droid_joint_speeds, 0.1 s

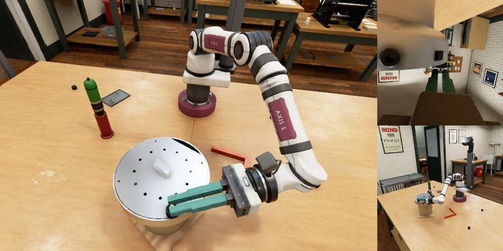R joints -26 67 57 -116 110 -91, 566 6 214, 34 -93 -14, 94 34 1, 8. Camera 715 33 552, -72 -6 -69, -13 99 5

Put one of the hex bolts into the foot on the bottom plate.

[0.00, -0.06, 0.08, 0.07, -0.06, 0.13, 1.00]
